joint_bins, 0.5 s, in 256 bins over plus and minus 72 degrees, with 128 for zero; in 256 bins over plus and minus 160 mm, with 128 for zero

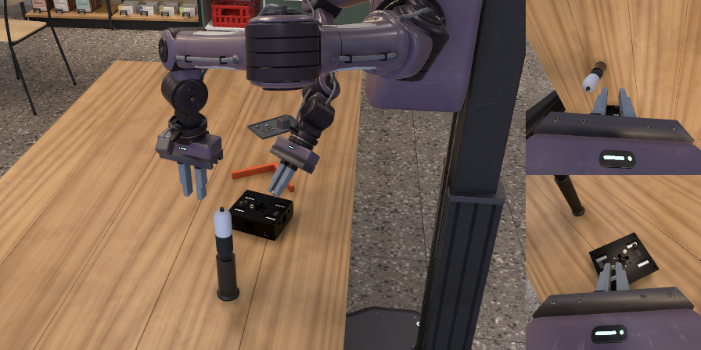R joints 60 44 -123 120 11 -38 -118, 334 3 89, 42 55 -73, 79 -61 0, 8. L joints 115 55 -123 111 -73 9 37, 448 268 252, 0 0 -100, 96 -28 0, 20. Torso joints 805. Base. Camera 144 1197 896, 15 -83 -53, -99 -17 -3

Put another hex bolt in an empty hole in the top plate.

128 123 131 124 124 128 132 1 128 128 128 128 128 128 128 45 128 128 128 128
